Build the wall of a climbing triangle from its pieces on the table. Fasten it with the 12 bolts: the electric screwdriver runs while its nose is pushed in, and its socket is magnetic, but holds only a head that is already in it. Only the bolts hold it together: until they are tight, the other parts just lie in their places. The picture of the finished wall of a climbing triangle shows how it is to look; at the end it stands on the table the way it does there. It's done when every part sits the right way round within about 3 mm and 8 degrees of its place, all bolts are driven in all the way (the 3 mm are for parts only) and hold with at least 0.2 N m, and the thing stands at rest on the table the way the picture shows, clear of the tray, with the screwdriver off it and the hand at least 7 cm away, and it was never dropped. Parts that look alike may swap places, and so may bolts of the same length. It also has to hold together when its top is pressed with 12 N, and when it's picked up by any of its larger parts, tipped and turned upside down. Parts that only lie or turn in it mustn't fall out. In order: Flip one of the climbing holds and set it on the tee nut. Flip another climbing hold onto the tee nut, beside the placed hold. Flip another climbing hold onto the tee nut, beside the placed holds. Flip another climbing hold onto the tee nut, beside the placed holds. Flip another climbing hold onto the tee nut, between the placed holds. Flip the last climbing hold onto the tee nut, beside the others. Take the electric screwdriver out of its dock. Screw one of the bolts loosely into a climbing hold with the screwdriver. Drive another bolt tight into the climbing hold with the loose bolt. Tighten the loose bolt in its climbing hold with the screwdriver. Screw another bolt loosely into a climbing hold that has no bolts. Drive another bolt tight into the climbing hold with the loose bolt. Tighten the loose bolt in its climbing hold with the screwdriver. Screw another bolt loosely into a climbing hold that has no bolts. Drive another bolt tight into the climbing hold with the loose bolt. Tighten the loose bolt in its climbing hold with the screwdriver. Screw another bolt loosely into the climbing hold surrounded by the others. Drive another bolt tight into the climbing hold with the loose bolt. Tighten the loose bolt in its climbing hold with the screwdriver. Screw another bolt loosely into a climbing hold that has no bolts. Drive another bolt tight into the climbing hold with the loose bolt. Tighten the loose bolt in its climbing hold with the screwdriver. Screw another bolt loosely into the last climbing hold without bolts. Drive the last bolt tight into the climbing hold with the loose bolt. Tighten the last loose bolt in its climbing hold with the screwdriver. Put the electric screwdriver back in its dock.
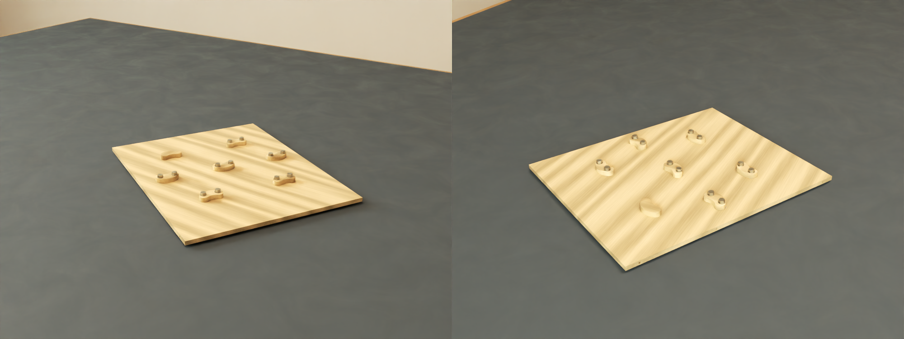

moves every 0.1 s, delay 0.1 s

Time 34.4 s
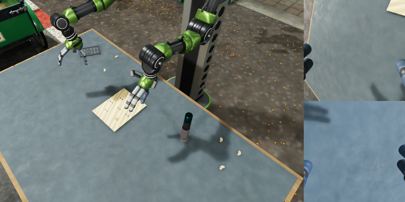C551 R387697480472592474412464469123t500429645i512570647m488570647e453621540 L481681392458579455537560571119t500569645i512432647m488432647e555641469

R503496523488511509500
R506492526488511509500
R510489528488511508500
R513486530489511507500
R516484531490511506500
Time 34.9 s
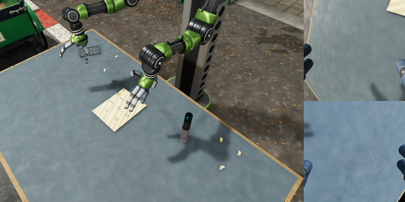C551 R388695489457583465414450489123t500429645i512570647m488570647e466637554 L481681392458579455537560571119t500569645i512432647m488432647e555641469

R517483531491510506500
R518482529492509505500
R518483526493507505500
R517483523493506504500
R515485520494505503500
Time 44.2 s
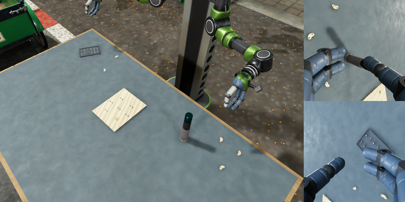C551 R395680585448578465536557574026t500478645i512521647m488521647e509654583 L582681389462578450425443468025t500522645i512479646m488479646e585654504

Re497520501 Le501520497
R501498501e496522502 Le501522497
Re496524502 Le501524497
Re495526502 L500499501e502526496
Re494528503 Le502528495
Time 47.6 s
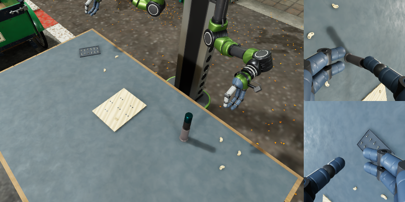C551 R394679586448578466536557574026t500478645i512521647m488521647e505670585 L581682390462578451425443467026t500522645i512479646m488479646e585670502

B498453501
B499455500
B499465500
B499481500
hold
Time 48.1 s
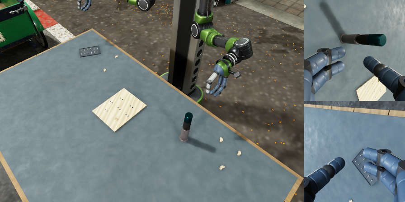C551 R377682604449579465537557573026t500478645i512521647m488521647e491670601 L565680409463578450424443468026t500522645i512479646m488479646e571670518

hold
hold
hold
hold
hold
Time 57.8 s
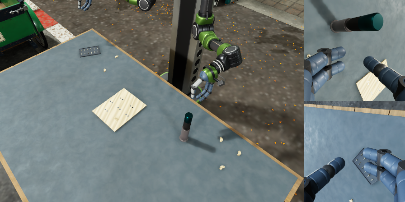C551 R379680603449578465537557574026t500478645i512521647m488521647e490670602 L547687406458582462419447475026t500522645i512479646m488479646e571670516

L433517512506514497500
L433516515506515497500
L433515518505515496500
L433515521505515496500
L435516524505514495500
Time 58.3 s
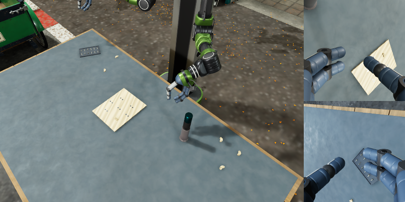C551 R379680603449578465537557574026t500478645i512521647m488521647e490670602 L521694411457587477413453487026t500522645i512479646m488479646e569670511

L436516527505514495500
L438517530504514495500
L439516534504514495500
L441515537503514495500
L443514540503514495500
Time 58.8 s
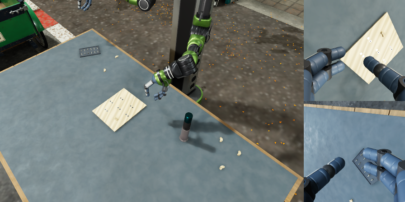C551 R379680603449579465537557574026t500478645i512521647m488521647e490670602 L496701422460591490408460501026t500522645i512479646m488479646e565669508

L444515542502514495500
L446515544502514495500
L448515547502514495500
L450514549502514495500
L453515552501513494500
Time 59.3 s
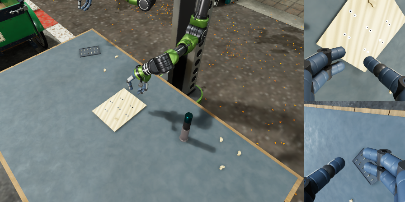C551 R379680603449579465537557574026t500478645i512521647m488521647e490670602 L474707438467594500407467517026t500522645i512479646m488479646e559668506

L455514553501513494500
L457514555500513494500
L460513556500514495500
L462512559500514495500
L465511561500514495500
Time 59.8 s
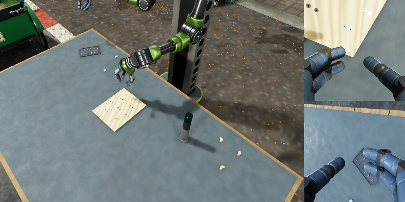C551 R379680603449579465537557574026t500478645i512521647m488521647e490670602 L457713459475597506409475533026t500522645i512479646m488479646e552667507

L467510563500514495500
L471510564499514495500
L473510565499513495500
L476510567498513495500
L479510569498513495500
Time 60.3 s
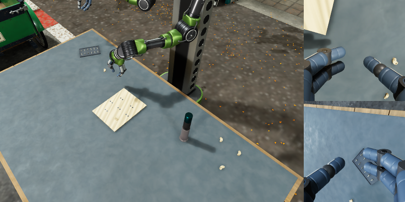C551 R379681603449579465537557574026t500478645i512521647m488521647e490670602 L444718483484598508415482550026t500522645i512479646m488479646e546666509

L482510570498514495500
L486510570498514496500
L489510570497514496500
L493510571497513496500
L496509571497513496500
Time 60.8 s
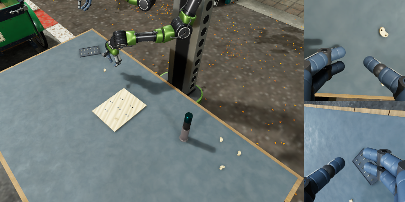C551 R379681603449579465537557574026t500478645i512521647m488521647e490670602 L437722510492599507425490565026t500522645i512479646m488479646e540665514

L499509572497513497500
L501509570497514497500
L504508568497513497500
L504506560497512498500
L504504548497509498500
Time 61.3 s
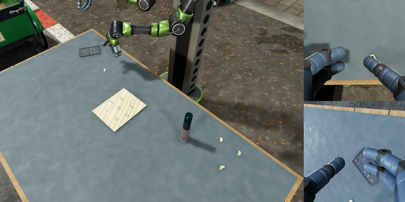C551 R379681603449579465537557574026t500478645i512521647m488521647e490670602 L437726537498600503437497578026t500522645i512479646m488479646e535664522

L504503534498507499500
hold
hold
L501499503
hold
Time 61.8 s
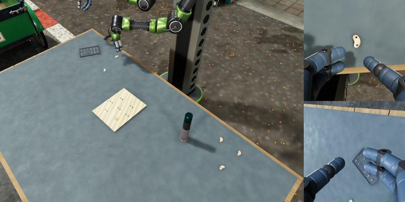C551 R379681603449578465537557574026t500478645i512521647m488521647e490670602 L438728550500600500445500583026t500522645i512479646m488479646e533663526

hold
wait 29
R505501497501498500500 L502498495500499500500
R510505493503495499500 L502497488501497500500
R518512486506489499500 L502495475502494501500
R527519478509483498500 L502494462503492502500
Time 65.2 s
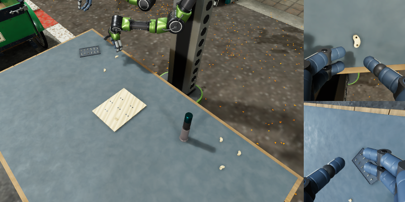C551 R380681602449579465536556575026t500478645i512521647m488521647e491670602 L438727549500600500444500583026t500522645i512479646m488479646e534663525

R534525471511478497500 L503492450503490502500
R538528465513475496500 L504491442504488502500
R541530463514473496500 L504489436504487502500
R542531463515471496500 L503489432504486502500
R544532463515471495500 L503489432504486502500
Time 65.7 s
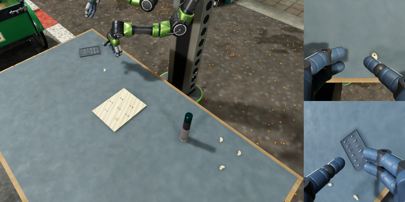C551 R391691591462586465515543589026t500478645i512521647m488521647e495670600 L438724531498600505433495574026t500522645i512479646m488479646e538665520

R545532463515471495500 L503489436504487502500
R546532463515471495500 L503491445503489502500
R547533463515471495500 L503492457502491501500
R547533462515471496500 L503494471501494501500
R546535461515470496500
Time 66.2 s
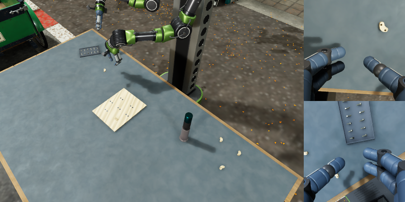C551 R408704576480594473481523595026t500478645i512521647m488521647e501670600 L438721508494599510422489562026t500522645i512479646m488479646e539665514

R545535460515470496500
R545535461515471495500
R544533462515472495500
R543531465514473496500
R538526470512477497500
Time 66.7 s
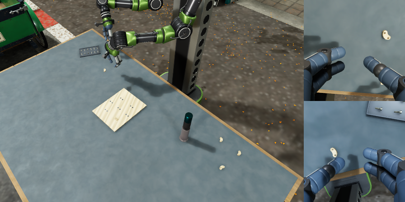C551 R426718561494599488446507584026t500478645i512521647m488521647e503670603 L439720504493599510421489560026t500522645i512479646m488479646e540665513

R531520476509481497500
R522513483506488498500
hold
R506503496501497499500
hold
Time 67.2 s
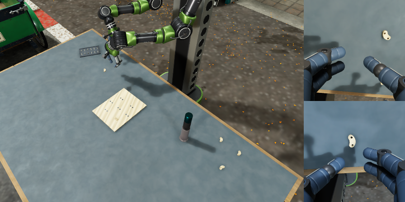C551 R437726552498600500428499569026t500478645i512521647m488521647e501670605 L439720504493599510421489560026t500522645i512479646m488479646e540665513

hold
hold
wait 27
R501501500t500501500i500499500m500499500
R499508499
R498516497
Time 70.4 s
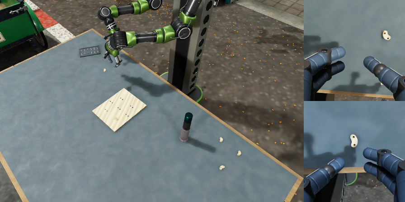C551 R437726552499600500427499569026t500478645i512521647m488521647e501670605 L439720504493599510421489560026t500522645i512479646m488479646e540665513

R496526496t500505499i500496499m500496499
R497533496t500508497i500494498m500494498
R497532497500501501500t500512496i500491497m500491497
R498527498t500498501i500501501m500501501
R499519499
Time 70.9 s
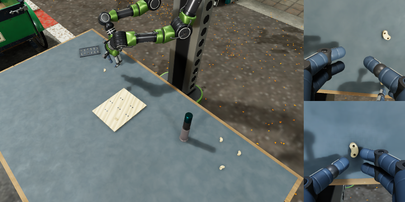C551 R436736550499600500427499569012t500486643i512515645m488515645e498670604 L439720504493599510421489560026t500522645i512479646m488479646e540665513

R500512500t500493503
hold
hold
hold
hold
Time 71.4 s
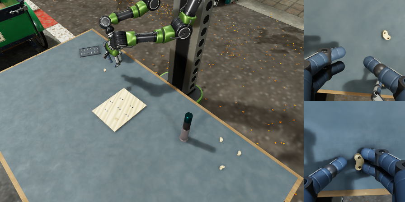C551 R435741550499600500428499569020t500481646i512518647m488518647e497670603 L439720504493599510421489560026t500522645i512479646m488479646e540665513

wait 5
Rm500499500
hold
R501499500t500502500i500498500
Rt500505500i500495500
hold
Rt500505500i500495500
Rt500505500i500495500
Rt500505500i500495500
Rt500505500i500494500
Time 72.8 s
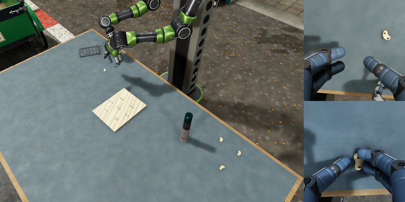C551 R435741550499600500428499569011t500487646i512512647m488518647e497670603 L439720504493599510421489560026t500522645i512479646m488479646e540665513

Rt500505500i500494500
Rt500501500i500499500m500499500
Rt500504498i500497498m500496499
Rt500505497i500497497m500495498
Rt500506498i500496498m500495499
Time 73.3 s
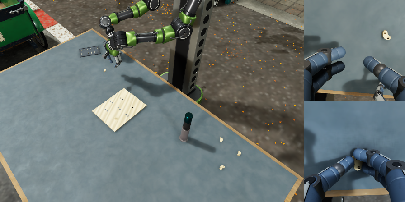C551 R435741550499600500428499569004t500492646i512507647m488517647e497670603 L439720504493599510421489560026t500522645i512479646m488479646e540665513

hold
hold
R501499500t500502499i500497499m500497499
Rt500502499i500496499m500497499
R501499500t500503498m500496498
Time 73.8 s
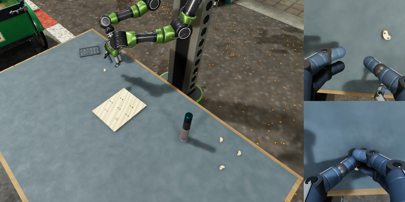C551 R435740550499600500428499569000t500496644i512506646m488514646e497670603 L439720504493599510421489560026t500522645i512479646m488479646e540665513

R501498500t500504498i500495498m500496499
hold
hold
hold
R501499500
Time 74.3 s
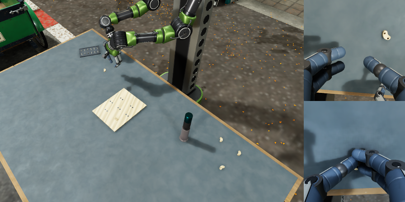C551 R435740550499600500428499569000t500496644i512505646m488512646e498670603 L439720504493599510421489560026t500522645i512479646m488479646e540665513

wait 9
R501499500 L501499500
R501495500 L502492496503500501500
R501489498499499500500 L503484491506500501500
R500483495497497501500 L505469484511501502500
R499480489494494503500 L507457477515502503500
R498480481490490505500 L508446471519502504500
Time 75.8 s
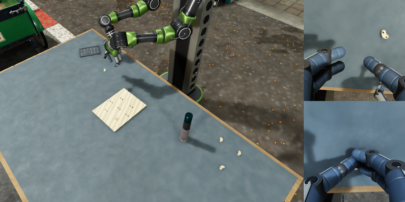C551 R435738549498600499427499568000t500496644i512505646m488512646e498670604 L439716502493599515421485559026t500522645i512479646m488479646e539665511

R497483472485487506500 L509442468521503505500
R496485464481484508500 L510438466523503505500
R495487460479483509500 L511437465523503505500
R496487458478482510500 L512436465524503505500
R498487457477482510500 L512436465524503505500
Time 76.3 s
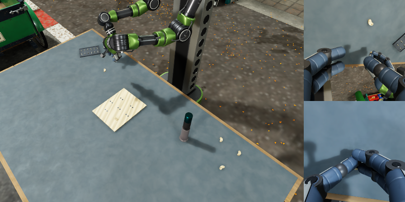C551 R433731538492598480416504555000t500496644i512505646m488512646e497670603 L442694491488590541424465555026t500522645i512479646m488479646e536662502

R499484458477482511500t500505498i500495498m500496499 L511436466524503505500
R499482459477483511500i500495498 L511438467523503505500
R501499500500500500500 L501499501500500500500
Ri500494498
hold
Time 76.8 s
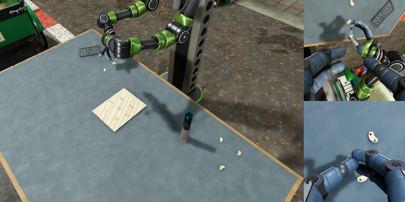C551 R432726523487587453406504535000t500498643i512505646m488509645e495670602 L445672480484574565428446544026t500522645i512479646m488479646e532656490

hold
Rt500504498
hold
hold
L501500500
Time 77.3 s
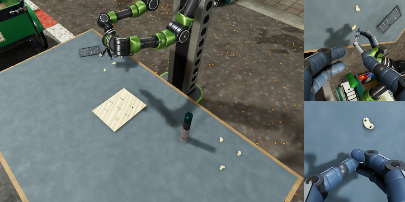C551 R432728528488591461409505541000t500498643i512504646m488509645e495670603 L444679484485580558427452548026t500522645i512479647m488479646e533658494

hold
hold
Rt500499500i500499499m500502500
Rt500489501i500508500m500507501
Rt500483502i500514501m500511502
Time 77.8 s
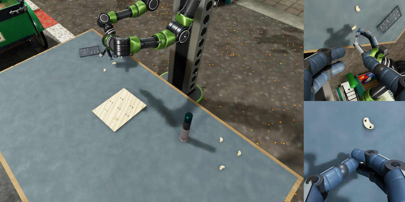C551 R432728528488591461409505541000t500497643i512505646m488509645e495670603 L444679484485580558427452548026t500522645i512479647m488479647e533658494

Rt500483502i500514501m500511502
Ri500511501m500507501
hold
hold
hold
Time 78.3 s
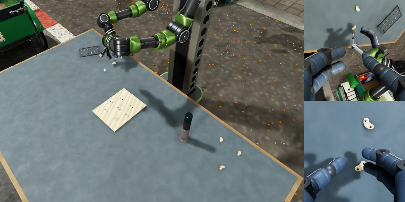C551 R432728528488591461409505541024t500479646i512520647m488520647e495670603 L444679484485580558427452548026t500522645i512479647m488479647e533658494

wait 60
R501499501501503499500
R502499502503507498500
R502498503505514496500
R503498503508521494500
R503497504510528491500
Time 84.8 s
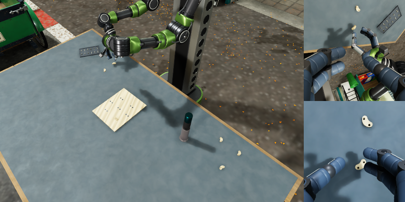C551 R433728528488593464412506547026t500478646i512521647m488521647e496670603 L444679484485580558427452548026t500522645i512479647m488479647e533658494

R504497504512533490500
R504497505513536489500
R505497505513537489500
R504496505513536489500
R504496504512534490500
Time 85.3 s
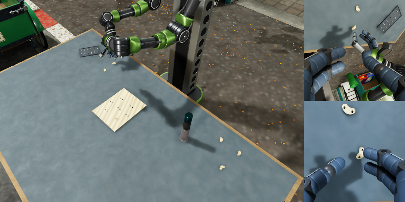C551 R434727530490598484440506579026t500478646i512521647m488521647e498670605 L444679484485580558427452548026t500522645i512479647m488479647e533658494

R503497503510529491500
R502497503508523493500
R502498502505515495500
hold
R501499501501504499500
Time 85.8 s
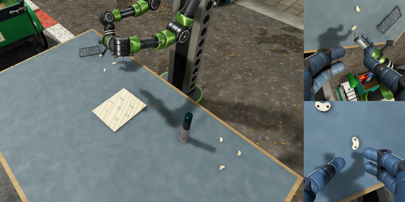C551 R435726532499600500473500596026t500478646i512521647m488521647e497670604 L444679484485580558427452548026t500522645i512479647m488479646e533658494

hold
hold
hold
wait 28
R500502501t500501500i500499500m500499500
R498508500
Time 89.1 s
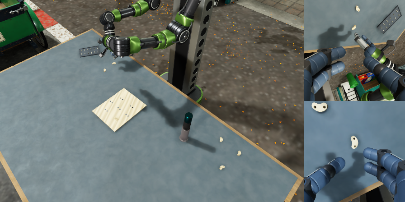C551 R435726532500600501476499597026t500478646i512521647m488521647e497670604 L444679484485580558427452548026t500522645i512479647m488479647e533658494

R496517500t500502500
R494527500500501501500t500505498i500496499m500497499
R494533501t500507497i500494498m500495498
R496532501t500508497i500493498m500494498
R499526501500501500500m500495499
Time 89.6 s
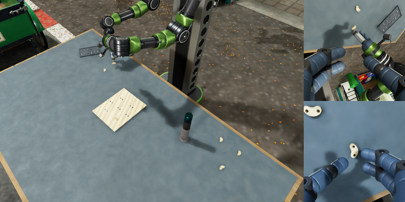C551 R433735532499600501477499597016t500484644i512516646m488517645e496670603 L444679484485580558427452548026t500522645i512479647m488479646e533658494

R500518501t500503500
R501511501t500494503i500504502m500503502
hold
hold
hold
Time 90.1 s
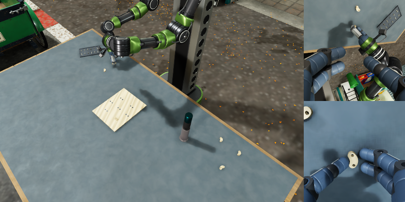C551 R432741532499600501478499598017t500483645i512516646m488517646e495670603 L444679484485580558427452548026t500522645i512479647m488479647e533658494

Rt500504500i500495500m500495500
hold
hold
Rt500504500i500495500m500495500
R501500500t500504500i500495500m500495500
Rt500504500i500495500m500495500
